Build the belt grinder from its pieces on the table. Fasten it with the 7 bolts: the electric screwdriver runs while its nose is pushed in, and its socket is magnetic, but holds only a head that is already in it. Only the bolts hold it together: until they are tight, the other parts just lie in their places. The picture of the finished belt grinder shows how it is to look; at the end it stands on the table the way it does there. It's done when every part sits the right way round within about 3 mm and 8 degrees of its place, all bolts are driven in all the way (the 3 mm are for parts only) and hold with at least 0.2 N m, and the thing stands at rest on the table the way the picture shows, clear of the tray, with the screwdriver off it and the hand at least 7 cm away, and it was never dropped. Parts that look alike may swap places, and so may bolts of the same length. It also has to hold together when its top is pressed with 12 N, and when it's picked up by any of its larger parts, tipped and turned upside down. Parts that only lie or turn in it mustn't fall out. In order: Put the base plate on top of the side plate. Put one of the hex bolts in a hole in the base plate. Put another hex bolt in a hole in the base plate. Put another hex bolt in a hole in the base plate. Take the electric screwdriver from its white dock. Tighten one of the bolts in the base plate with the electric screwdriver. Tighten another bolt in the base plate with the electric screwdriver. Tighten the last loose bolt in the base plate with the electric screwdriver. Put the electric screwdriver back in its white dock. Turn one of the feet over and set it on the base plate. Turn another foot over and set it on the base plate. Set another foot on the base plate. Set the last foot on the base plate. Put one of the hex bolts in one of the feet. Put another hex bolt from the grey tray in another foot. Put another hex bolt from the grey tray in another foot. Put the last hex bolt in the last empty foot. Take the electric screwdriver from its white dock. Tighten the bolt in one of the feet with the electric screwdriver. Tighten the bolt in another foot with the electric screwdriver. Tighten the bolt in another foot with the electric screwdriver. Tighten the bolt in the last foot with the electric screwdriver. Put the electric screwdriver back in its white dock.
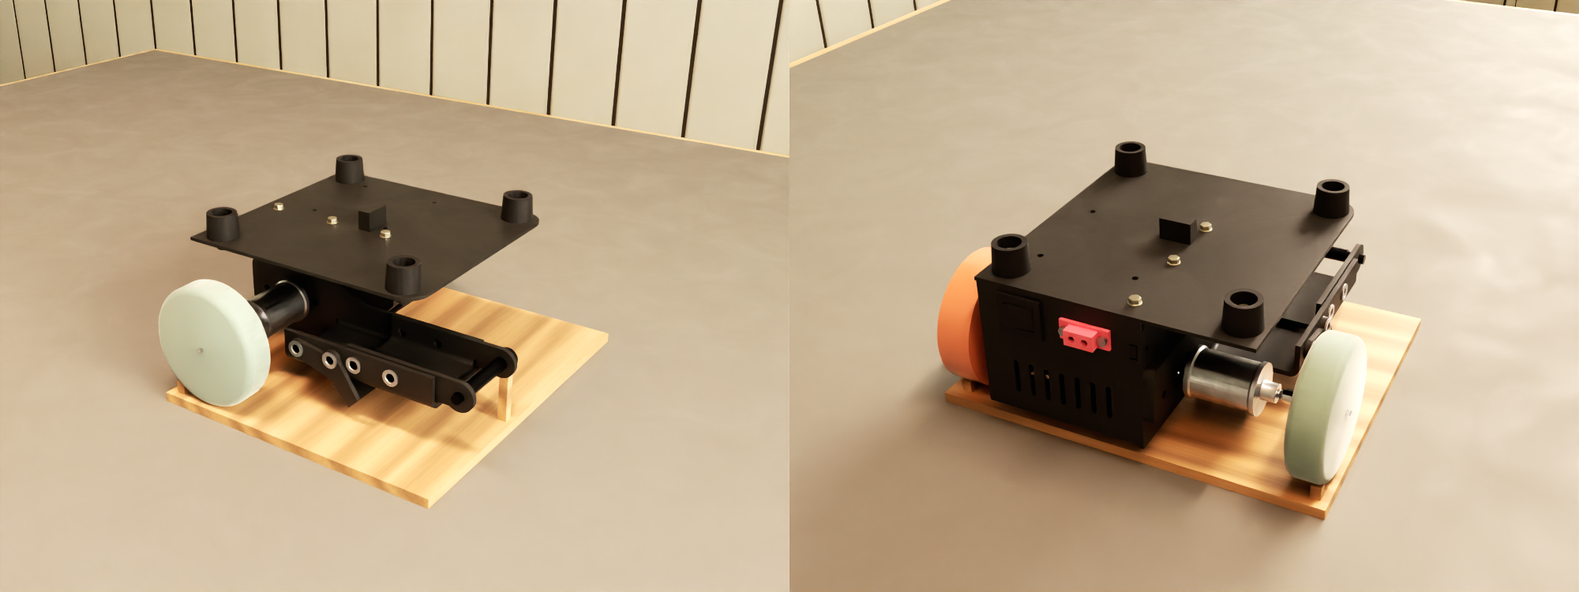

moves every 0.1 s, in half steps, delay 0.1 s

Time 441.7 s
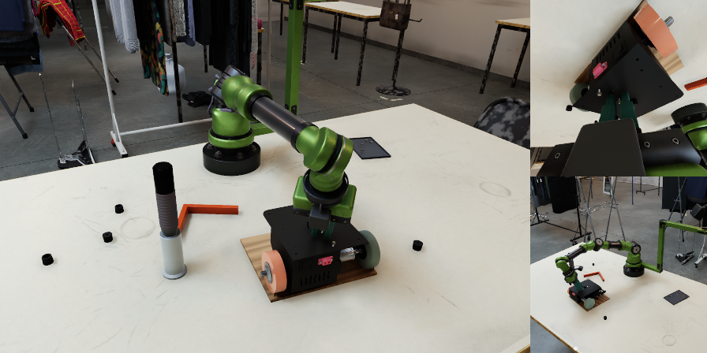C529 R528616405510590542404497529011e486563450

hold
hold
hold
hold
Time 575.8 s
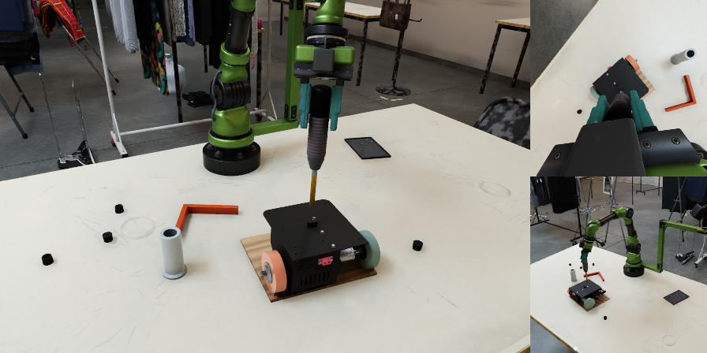C529 R523569415494594465402500518038e491513505

R498500512
R499498504
hold
R500498500
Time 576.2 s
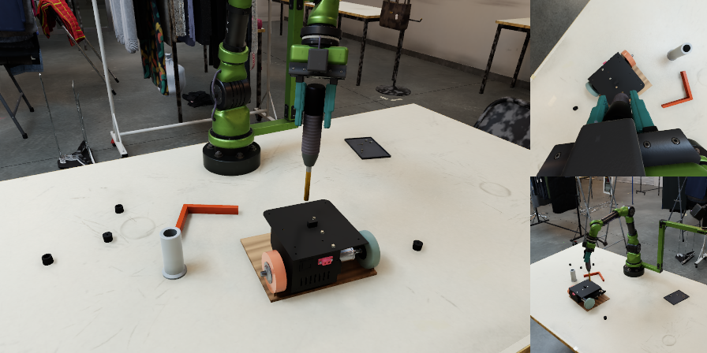C529 R522570419494594466402500518038e489512508

hold
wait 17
R502498500
R507500495502500502500
R515504490503500506500
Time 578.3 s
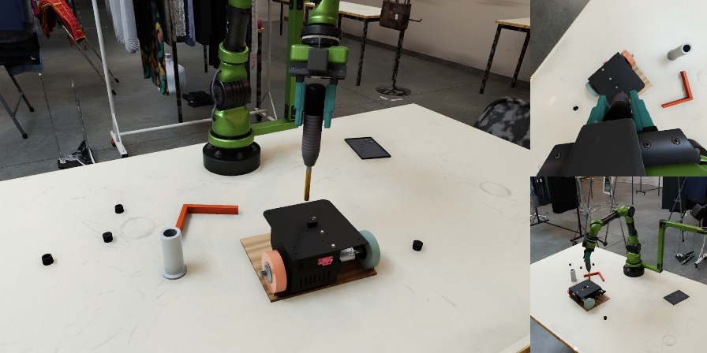C529 R522570419494594466402500518038e489512508

R524510484501500510500
R529514479502500512500
R533514479504500512500
R529514479504500512500
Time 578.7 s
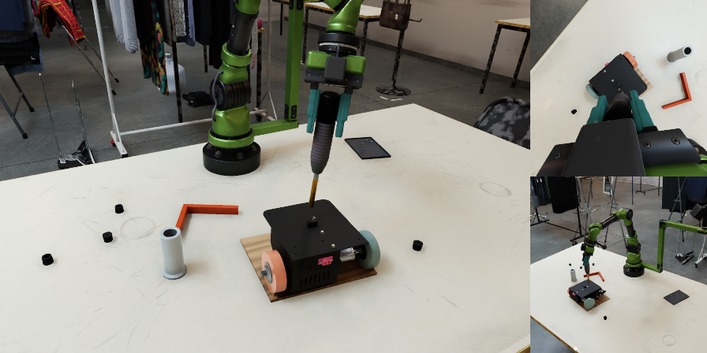C529 R527572415487594468402492518038e495514502

R520512483501500508500
R511510490501498504500
R503506495
R500504498
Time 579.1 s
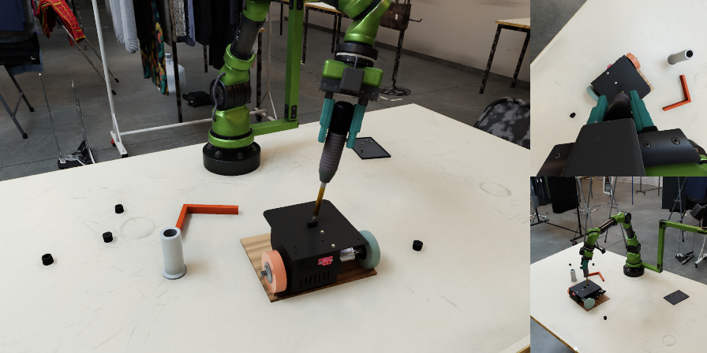C529 R531575412482593469402487517038e500518496

hold
hold
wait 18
R498498498
hold
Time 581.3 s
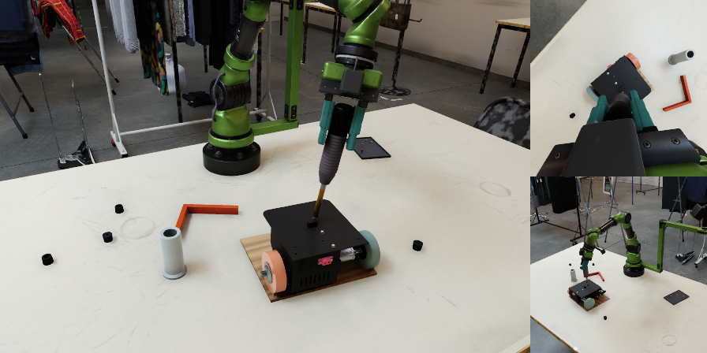C529 R531576412482593469402487517038e500518496

hold
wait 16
R500498502500502502500
R500502502
R500506502
